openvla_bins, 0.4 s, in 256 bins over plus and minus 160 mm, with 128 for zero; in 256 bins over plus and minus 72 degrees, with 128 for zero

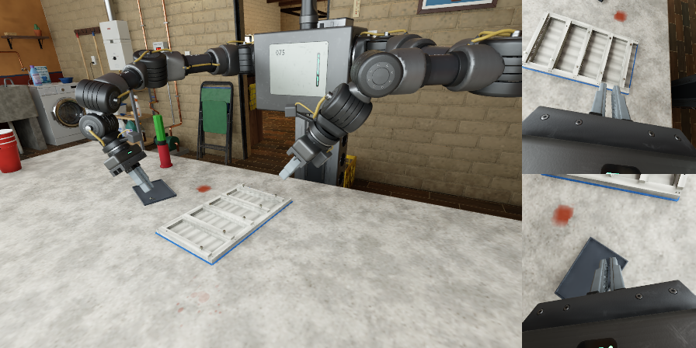R -331 37 808, 52 81 26, -16 39 -91, 6. L 63 -4 669, -49 60 64, 56 -34 75, 11. Base. Camera 388, -3 -92 -40

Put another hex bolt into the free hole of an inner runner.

137 142 133 129 127 127 19 128 128 128 128 128 128 26 128 128 128
